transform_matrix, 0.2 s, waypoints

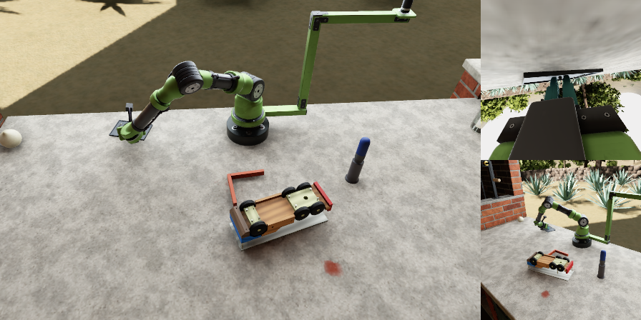R -18 -465 781, -77 -25 -59, 31 -95 0, 12. Camera 1060 -115 1685, -70 6 -71, 7 100 1
matrix: 0.557 0.307 -0.772 -0.018 0.182 -0.952 -0.248 -0.465 -0.810 -0.002 -0.586 0.781; gripper: 0.012

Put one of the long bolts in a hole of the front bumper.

matrix: 0.557 0.307 -0.771 -0.019 0.182 -0.952 -0.248 -0.465 -0.810 -0.003 -0.586 0.780; gripper: 0.000
